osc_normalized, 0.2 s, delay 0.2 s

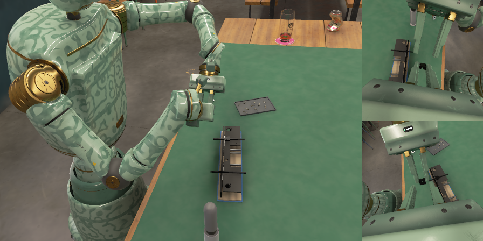R 466 -32 205, 0 71 -70, 100 1 0, 34. L 466 9 185, 0 -71 -70, -100 0 0, 18. Base. Camera 691 -845 856, -27 74 -62, 96 27 -9

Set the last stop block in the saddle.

[-0.007, -0.002, -0.023, 0.000, 0.001, -0.023, 0.38, 0.000, 0.000, 0.000, 0.000, 0.000, 0.000, 1.00, 0.000, 0.000, 0.000]
